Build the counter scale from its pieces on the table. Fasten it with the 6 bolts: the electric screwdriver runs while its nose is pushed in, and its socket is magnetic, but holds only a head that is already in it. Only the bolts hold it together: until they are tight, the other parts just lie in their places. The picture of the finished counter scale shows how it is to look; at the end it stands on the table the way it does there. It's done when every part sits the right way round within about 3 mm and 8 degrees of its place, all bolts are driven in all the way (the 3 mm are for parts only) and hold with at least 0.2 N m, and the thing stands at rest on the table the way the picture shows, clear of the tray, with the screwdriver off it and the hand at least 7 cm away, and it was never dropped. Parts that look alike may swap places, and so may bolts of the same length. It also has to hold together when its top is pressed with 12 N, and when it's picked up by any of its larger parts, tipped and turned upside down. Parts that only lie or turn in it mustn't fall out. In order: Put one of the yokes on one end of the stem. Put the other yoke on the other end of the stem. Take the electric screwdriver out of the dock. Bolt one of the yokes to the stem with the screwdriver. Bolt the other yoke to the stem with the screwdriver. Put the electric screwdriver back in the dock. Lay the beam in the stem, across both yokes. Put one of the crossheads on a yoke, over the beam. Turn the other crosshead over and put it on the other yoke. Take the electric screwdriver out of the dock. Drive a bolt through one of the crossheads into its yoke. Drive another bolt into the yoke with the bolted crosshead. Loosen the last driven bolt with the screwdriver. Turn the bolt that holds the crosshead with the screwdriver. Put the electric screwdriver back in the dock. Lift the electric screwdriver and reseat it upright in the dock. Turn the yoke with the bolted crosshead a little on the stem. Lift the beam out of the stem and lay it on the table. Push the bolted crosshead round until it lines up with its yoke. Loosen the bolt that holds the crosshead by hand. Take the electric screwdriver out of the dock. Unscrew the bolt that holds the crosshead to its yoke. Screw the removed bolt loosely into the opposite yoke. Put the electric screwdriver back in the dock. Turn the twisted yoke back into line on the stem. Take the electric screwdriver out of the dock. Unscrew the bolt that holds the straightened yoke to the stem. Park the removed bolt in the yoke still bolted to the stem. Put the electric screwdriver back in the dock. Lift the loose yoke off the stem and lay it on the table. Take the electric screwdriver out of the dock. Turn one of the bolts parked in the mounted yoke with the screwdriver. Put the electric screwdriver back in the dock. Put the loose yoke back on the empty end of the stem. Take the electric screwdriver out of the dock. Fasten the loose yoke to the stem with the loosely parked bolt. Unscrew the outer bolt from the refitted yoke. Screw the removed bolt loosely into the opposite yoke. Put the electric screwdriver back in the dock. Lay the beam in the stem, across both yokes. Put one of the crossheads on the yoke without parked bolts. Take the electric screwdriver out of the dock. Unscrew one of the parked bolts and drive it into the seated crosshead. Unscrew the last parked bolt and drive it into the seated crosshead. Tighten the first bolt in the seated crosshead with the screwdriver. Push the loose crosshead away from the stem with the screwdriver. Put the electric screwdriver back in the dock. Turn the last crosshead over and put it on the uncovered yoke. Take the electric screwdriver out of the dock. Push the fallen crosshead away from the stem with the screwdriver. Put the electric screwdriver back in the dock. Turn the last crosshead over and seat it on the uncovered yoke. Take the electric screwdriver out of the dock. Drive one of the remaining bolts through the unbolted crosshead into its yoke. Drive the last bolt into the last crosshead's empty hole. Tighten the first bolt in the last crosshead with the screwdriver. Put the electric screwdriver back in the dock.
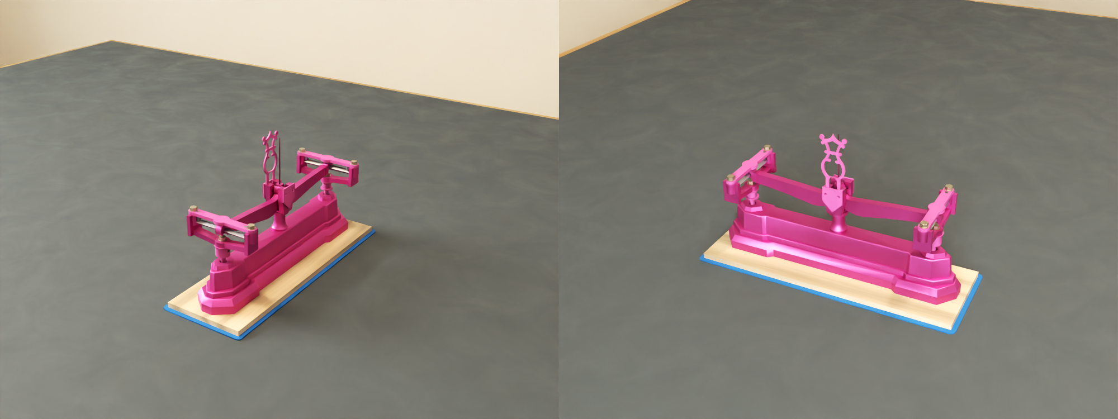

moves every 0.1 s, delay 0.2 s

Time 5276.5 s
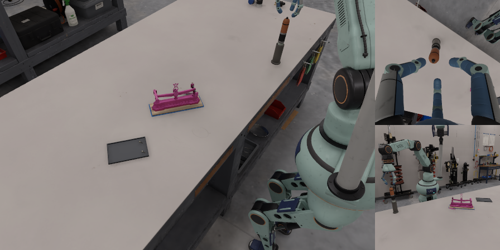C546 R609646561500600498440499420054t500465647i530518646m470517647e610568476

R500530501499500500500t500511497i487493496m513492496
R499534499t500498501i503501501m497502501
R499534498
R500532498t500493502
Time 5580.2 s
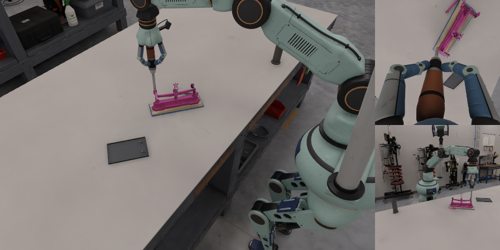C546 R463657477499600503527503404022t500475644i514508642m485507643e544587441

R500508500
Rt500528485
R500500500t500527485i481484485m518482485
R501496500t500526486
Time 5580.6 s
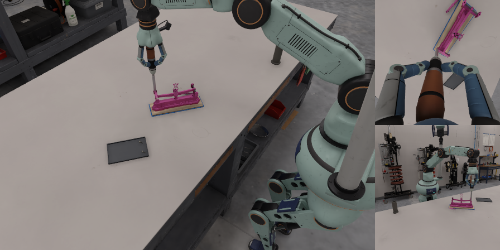C546 R463658477499600503527503404022t500475644i516506642m487508642e543588441

R502498500t500528484i476487484m513479486
Rt500529483m516480485
Rt500529484i480485484
Rt500528485
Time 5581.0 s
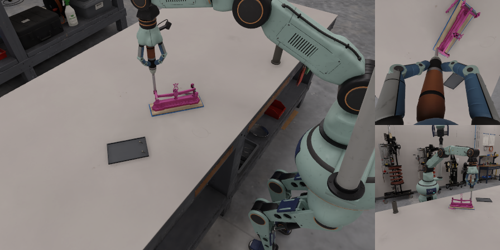C546 R463657478499600503527503404022t500475644i514508642m485507642e544587441

hold
R500498500499500500500
Rt500528484
R500499500
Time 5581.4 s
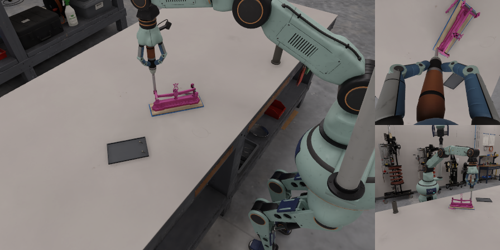C546 R463657477499600502527502404022t500475644i514508642m485507642e544588441

R500500499i481484485
R500504499
R499509500t500528485
R499506500t500527485
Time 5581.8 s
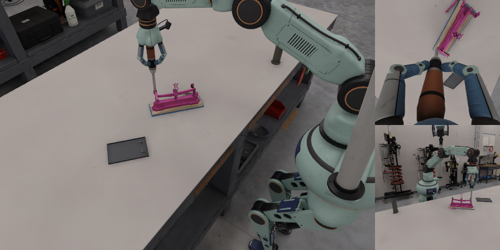C546 R463658477499600502527503404022t500475644i514508642m485507642e543588441

R500497500
R501495500t500527486i477487484m514479486
Rt500529484m514479486
Rt500529483m516480485
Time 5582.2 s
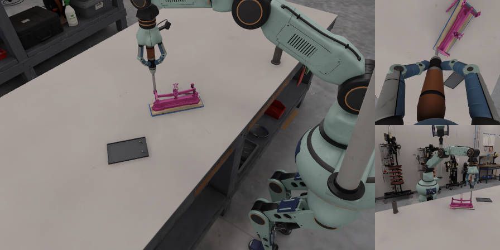C546 R463657477499600502528502404023t500475644i515507642m486507642e543588441

hold
Rt500529484m518481484
hold
hold
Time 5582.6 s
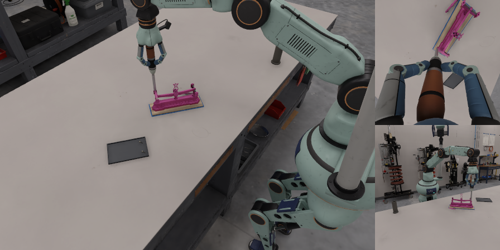C546 R463657478499600502527502404023t500475644i514507642m485507643e543588441

hold
hold
hold
hold
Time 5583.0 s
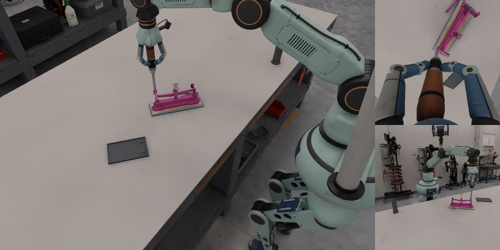C546 R463657478499600502527502404023t500475644i514507642m485507643e543588441

hold
hold
hold
hold
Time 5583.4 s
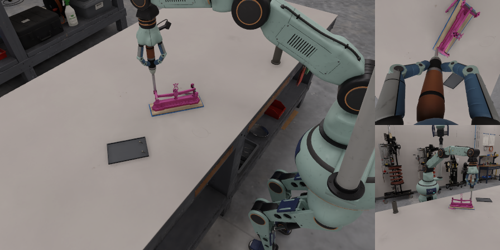C546 R463657478499600502527502404023t500475644i514507642m485507643e543588441

Ri481484485
hold
hold
hold
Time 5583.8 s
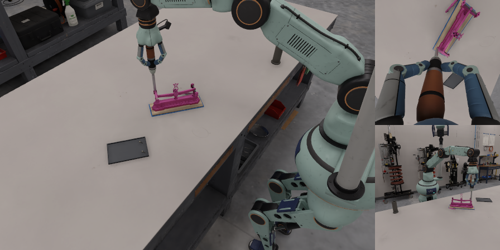C546 R463657478499600502527502404023t500475644i514507642m485507643e543588441

hold
hold
hold
hold
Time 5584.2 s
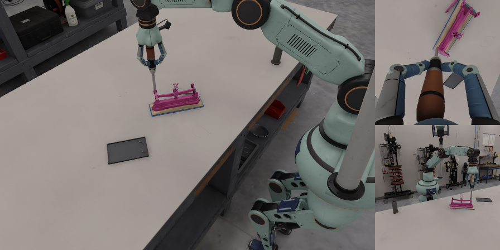C546 R463657478499600502527502404023t500475644i514507642m485507643e543588441

hold
hold
hold
hold
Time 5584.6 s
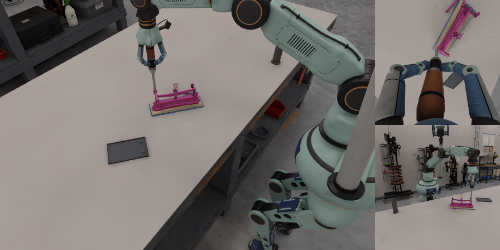C546 R463657478499600502527502404023t500475644i514507642m485507643e543588441

hold
hold
hold
hold
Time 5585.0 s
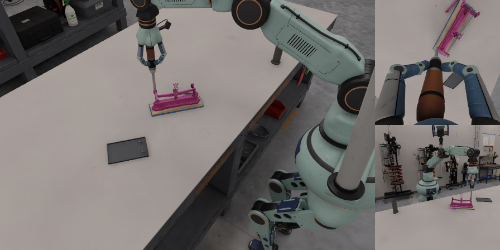C546 R463657478499600502527502404023t500475644i514507642m485507643e543588441

hold
hold
hold
hold
